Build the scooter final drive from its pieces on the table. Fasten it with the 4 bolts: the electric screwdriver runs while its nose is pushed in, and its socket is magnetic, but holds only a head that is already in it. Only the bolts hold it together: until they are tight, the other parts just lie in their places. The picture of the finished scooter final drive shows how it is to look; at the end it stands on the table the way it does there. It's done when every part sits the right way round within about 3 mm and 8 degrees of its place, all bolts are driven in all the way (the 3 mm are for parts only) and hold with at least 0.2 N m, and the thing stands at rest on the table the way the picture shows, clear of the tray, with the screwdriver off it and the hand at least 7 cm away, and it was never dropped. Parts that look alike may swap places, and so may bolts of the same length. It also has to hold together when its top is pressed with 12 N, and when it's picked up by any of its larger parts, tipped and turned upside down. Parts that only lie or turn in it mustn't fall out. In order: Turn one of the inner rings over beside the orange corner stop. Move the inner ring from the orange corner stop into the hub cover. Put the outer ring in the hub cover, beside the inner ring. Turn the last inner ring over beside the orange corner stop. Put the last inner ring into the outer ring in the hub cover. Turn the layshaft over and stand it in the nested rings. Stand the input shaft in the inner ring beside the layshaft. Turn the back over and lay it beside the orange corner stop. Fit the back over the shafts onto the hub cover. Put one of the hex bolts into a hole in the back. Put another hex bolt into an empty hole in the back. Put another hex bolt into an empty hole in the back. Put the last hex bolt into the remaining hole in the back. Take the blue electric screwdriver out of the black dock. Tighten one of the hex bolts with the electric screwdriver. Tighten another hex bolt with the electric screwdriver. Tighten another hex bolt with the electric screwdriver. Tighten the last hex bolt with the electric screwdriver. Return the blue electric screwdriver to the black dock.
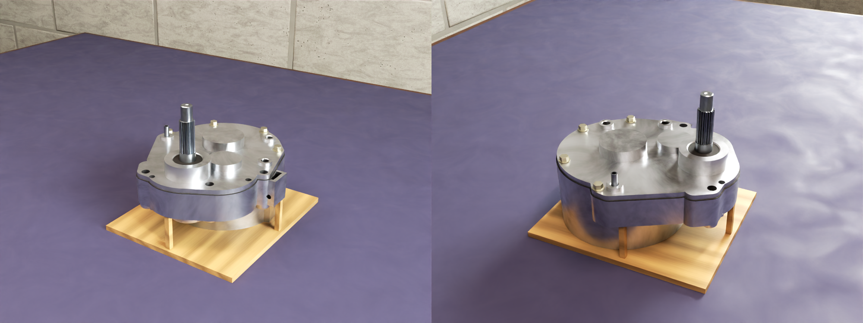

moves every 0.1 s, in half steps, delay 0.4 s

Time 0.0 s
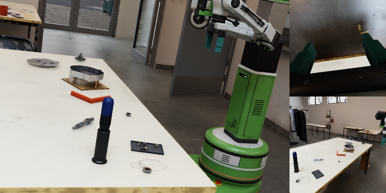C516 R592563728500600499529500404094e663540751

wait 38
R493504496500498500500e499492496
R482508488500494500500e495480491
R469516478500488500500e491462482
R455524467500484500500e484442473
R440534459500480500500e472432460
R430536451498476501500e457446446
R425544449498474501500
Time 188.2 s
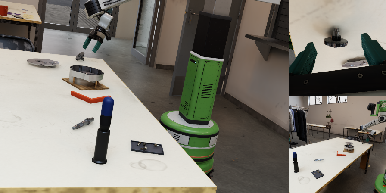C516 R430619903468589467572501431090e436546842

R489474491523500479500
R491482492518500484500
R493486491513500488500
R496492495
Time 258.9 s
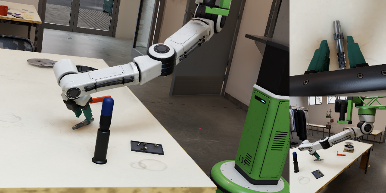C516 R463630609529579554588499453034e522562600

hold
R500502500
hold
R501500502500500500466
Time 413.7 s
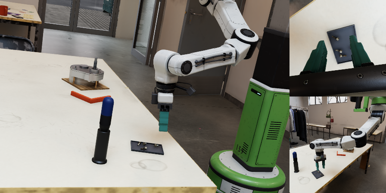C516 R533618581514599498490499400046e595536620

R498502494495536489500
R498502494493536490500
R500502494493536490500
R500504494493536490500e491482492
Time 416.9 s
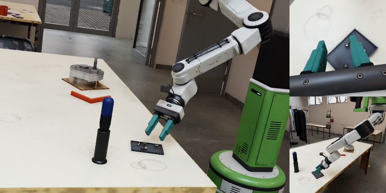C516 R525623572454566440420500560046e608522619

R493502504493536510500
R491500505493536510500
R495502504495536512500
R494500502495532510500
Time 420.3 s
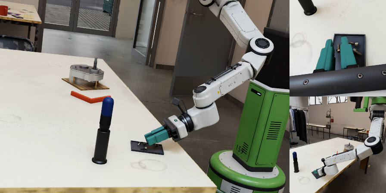C516 R521628573416547474470500595015e617545633

hold
hold
hold
hold
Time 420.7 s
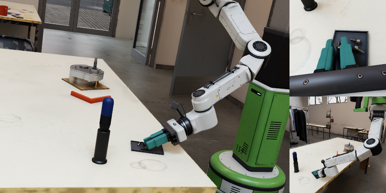C516 R521632573416547472468500595015e615548634

R500500500
R500502500
R500506500
R500506500
R500506500
R500504500
R501506502
R501506502
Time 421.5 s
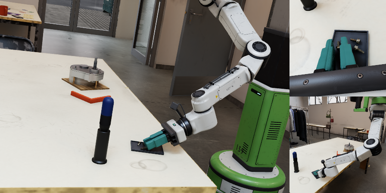C516 R520632573416547472468500595015e615548635

R500500500
hold
hold
hold
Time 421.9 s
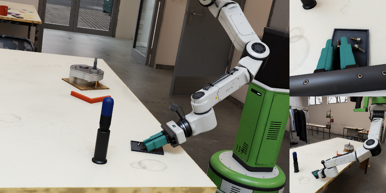C516 R520633573416547472468500595015e615550635

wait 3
R501500502500500500497
hold
hold
R500500500500500500508
R500500500500498500497
hold
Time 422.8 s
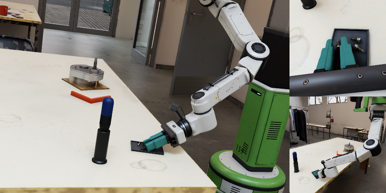C516 R520633573416547472468500595015e615549635

hold
hold
hold
hold
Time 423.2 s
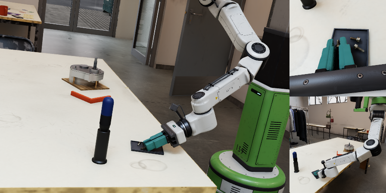C516 R520633573416547472468500595012e615549635

R500500500500500500497
hold
hold
hold
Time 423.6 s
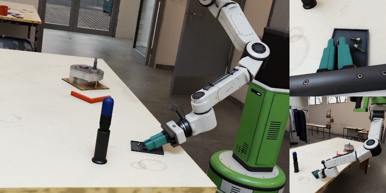C516 R520633573417547472468500595009e615549635

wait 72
R500498500
R500494500
R500486500
R500480500
R500476500
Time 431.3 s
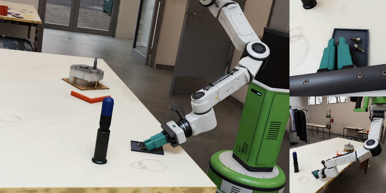C516 R520633573417547472468500595008e615549635

R501478502
R500480500
R500488500
hold
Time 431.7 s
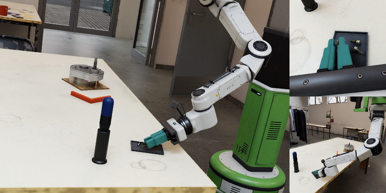C516 R520630573417547472468500595008e616546634

hold
hold
hold
hold
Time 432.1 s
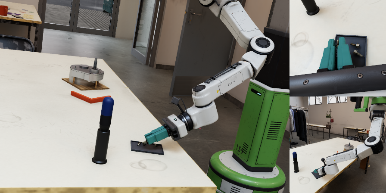C516 R521627573417547472468500595008e618544633

B503502500
B510507500
R498500501 B519514500
B527519500
B532523500
B535525500
B535525500
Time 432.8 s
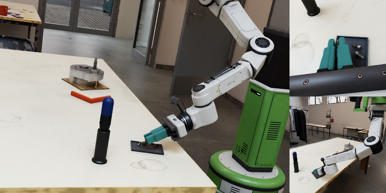C516 R519627571417547471468500595008e616544631

B532523500
B526519499
B518514499
hold
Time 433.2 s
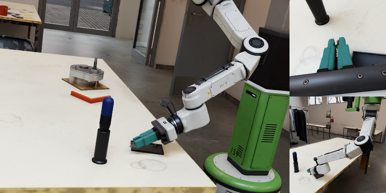C516 R509627559417547472468500595008e606544618

hold
hold
hold
hold
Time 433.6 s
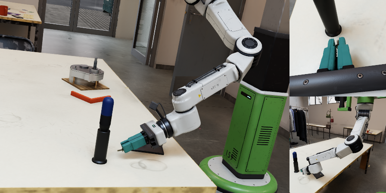C516 R500627548417547472468500595008e598544607

hold
hold
hold
hold
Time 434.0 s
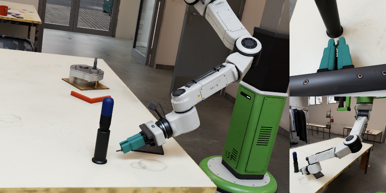C516 R500627547417547472468500595008e597544607

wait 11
R497490505500496500500
R496480514501492498500
R491466526503486495500
R484456538502480493500
R481446549504472491500
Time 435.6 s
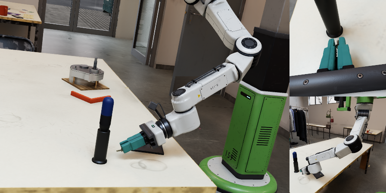C516 R500627547417547471468500595008e598543607

R482440559505466490500
R483446563507464490500
R481454566507464490500
R479460564507464490500e465486481
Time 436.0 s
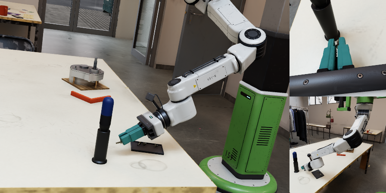C516 R498621552421550464459500591008e599533602

R479462564510462491500
R481466564510462493500
R479470564510464493500
R477476567510464493500
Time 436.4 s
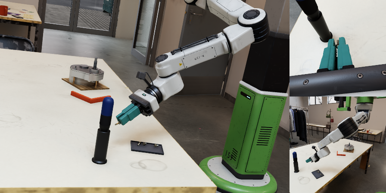C516 R494609565436557449437500578008e594518594

R477480565510462493500
R477482567511462495500
R480482568511464495500
R480484570512464497500e425568513
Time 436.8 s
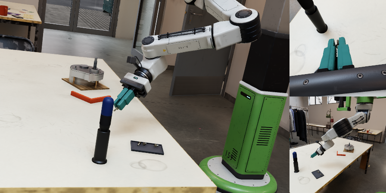C516 R490602580457565438417499556008e582523591

R480488570512462497500
R481492572512462497500
R479492571512462499500e411548523
R479494571512462499500e396510509
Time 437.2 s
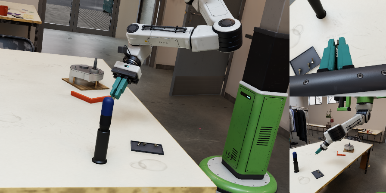C516 R486598594477572435406499533008e568535592

R479494571512464499500e379460493
R480494568511464501500e375438492
R480494570511462501500e388448503
R479496573513462502500e406470514
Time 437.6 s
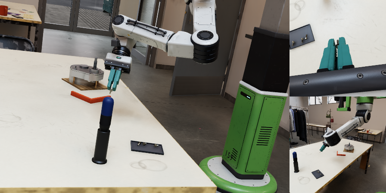C516 R482596609495578438400499506008e549544596

R479498573513464502500e423484522
R479500573514464504500e434492525
R480500574512464505500e439492526
R478502575512464505500e439490528
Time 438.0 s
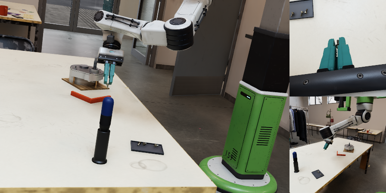C516 R478595623510583445402499480008e526534596

R476502576512464505500e441488527
R476502576512464507500e448486527
R478502575510464507500e451482526
R477502573509464510500e453476526
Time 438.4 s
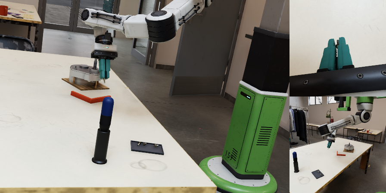C516 R474595637519587455409499458008e515533600

R475502572509464510500e455476523
R474500570509464510500e461482524
R475500572509464510500
R475500574507462510500e475516530
